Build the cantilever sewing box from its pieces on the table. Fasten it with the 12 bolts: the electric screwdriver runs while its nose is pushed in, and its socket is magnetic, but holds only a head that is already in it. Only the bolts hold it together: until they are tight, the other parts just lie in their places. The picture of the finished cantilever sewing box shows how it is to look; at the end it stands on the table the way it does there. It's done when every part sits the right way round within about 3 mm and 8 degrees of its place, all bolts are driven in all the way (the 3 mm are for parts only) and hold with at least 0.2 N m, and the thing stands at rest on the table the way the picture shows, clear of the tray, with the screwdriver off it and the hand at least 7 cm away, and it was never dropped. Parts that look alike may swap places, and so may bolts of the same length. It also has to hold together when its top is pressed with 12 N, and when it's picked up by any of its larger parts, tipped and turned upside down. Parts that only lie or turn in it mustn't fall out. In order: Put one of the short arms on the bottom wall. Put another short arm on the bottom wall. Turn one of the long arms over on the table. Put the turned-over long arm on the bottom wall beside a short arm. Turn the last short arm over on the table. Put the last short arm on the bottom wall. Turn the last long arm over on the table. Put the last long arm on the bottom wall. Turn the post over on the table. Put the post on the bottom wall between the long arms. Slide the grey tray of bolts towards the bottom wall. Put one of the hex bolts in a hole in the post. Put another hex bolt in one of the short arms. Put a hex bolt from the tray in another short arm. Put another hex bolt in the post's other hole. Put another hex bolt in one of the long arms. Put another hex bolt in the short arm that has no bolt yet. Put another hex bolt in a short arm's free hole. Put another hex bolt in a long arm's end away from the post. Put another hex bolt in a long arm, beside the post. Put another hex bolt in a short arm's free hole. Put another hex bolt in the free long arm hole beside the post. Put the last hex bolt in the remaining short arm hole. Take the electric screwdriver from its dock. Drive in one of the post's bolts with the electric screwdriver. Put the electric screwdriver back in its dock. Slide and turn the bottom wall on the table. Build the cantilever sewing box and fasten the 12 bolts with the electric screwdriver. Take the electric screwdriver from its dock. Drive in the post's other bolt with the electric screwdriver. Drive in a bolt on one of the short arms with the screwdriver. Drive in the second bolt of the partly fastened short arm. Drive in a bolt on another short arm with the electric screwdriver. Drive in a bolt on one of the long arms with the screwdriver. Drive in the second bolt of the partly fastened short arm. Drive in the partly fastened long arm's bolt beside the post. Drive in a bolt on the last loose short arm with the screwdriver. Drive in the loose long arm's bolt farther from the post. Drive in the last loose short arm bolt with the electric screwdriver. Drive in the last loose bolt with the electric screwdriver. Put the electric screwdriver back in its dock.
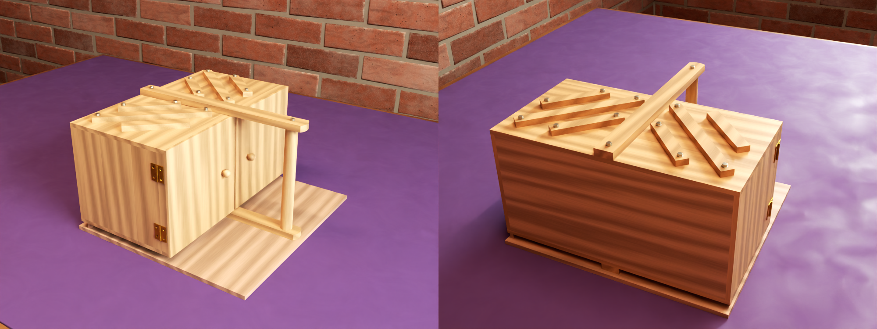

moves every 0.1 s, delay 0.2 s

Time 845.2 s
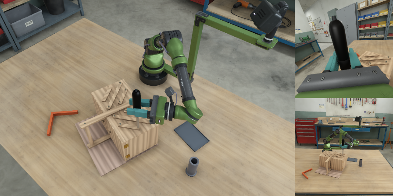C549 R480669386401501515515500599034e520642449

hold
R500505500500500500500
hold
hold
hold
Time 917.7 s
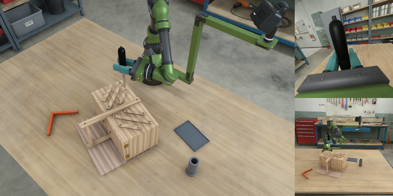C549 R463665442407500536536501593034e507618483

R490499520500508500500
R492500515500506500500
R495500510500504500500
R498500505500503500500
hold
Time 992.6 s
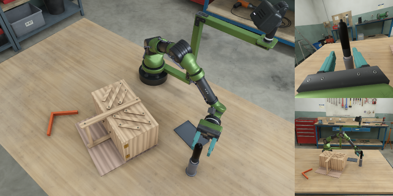C549 R552712366455508411411500545054e531652446

R545504505515500492500e506513494
R542504504515500493500e507517493
R538503505514500493500
R529503504512500494500
R520502503508499496500e505509498
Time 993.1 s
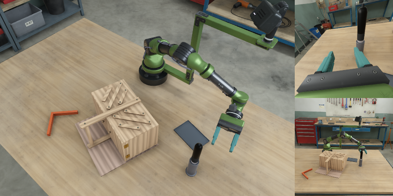C549 R573713369457535416411500546069e534656444

R511502502505499497500
R505501501
hold
hold
hold
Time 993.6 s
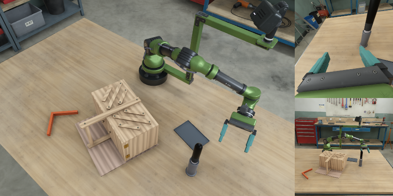C549 R582714371461549422411500545094e537660443

hold
hold
hold
hold
hold
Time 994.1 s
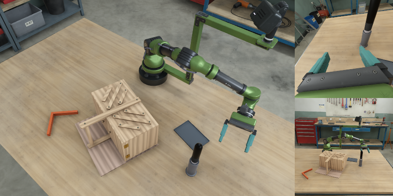C549 R582715371461549422411500545094e537660443

hold
hold
hold
hold
hold
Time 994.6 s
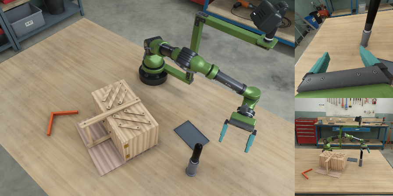C549 R582715371461549422411500545094e537660443

done
